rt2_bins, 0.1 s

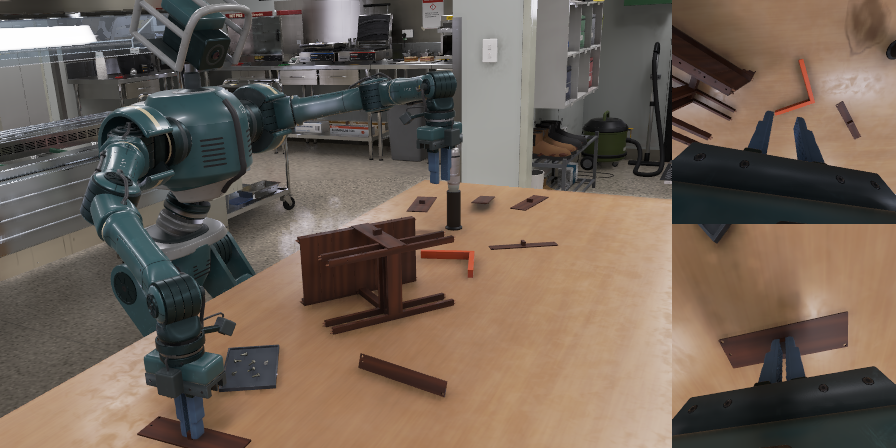R 513 -587 18, 0 0 -100, 99 11 0, 7. L 566 213 226, 0 0 -100, 25 97 0, 30. Base. Camera 1186 -1207 595, -52 80 -29, 85 53 -5

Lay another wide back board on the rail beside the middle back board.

0 128 128 134 128 128 128 255 128 128 128 128 128 128 186 128 128 128
